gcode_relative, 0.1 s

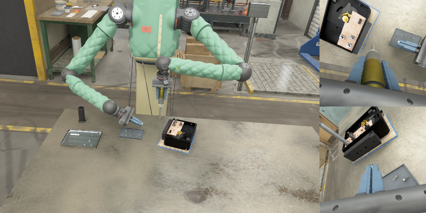R 641 -26 80, 2 88 -47, 87 -25 -43, 2. L 617 90 260, 0 0 -100, 0 -100 0, 34. Base. Camera 2036 102 1041, -86 -1 -51, -4 100 5

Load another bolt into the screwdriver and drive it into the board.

T1 G91 G1 X0.9 Y0.6 Z3.3 A4.1 B-5.7 C1.7 S0.0
T2 G91 G1 X4.4 Y-13.0 Z1.6 A0.0 B0.0 C0.0 S1.1
